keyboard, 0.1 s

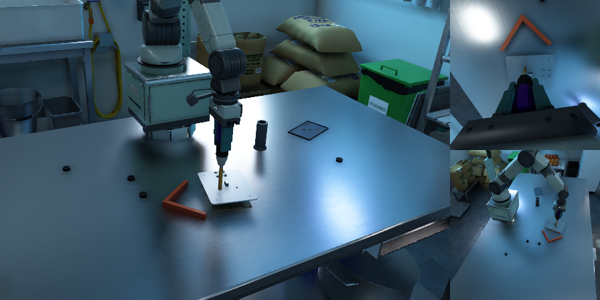R 25 566 1122, 0 100 0, -42 0 91, 32. Camera 749, 3 46 89, 100 -6 0

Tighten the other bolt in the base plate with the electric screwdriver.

> x32
